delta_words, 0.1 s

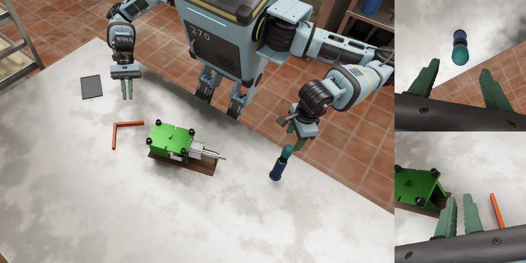R -253 872 794, 9 54 -84, -99 0 -11, 12. L 335 811 558, -1 100 0, -13 -1 99, 60. Base. Camera 1074, 2 81 58, 100 -2 0

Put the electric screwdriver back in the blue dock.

done
